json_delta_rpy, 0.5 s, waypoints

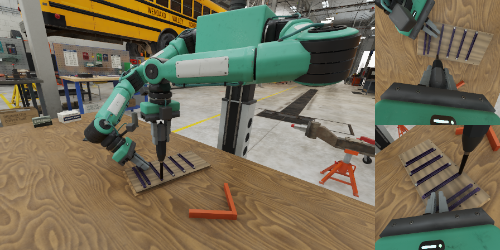R 552 -62 790, -53 48 -70, 67 74 0, 8. L 554 32 931, 0 1 -100, -96 28 0, 30. Base. Camera 887 406 1155, -74 -59 -33, -64 77 4

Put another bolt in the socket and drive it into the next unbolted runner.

{"right": {"position": {"x": 0.2, "y": 0.5, "z": -2.8}, "rotation": {"roll": 0.2, "pitch": -0.1, "yaw": -0.3}, "grip": 0.08}, "left": {"position": {"x": 0.1, "y": -0.4, "z": 1.8}, "rotation": {"roll": 0.0, "pitch": -0.1, "yaw": 0.0}, "grip": 0.18}, "base": {"forward": 0.0, "left": 0.1, "turn_left": 0.0}}
